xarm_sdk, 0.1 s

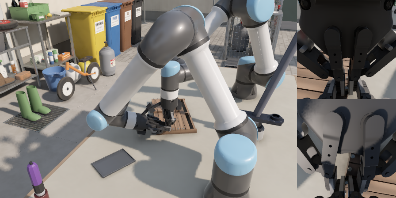R 358 131 812, 1 0 -100, 61 -79 1, 5. L 372 140 807, -78 -53 -34, -56 83 0, 31. Camera 72 1046 1454, 34 -82 -47, -93 -38 -2
right.set_servo_cartesian([358.2, 130.8, 811.6, 179.5, -0.3, 37.5])
right.set_gripper_position(48)
left.set_servo_cartesian([372.2, 140.3, 807.3, -179.7, -70.4, -146.0])
left.set_gripper_position(309)

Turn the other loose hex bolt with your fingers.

right.set_servo_cartesian([357.1, 129.8, 792.5, 179.6, -0.3, 37.7])
right.set_gripper_position(0)
left.set_servo_cartesian([372.8, 141.7, 807.3, -179.7, -70.4, -142.0])
left.set_gripper_position(4)
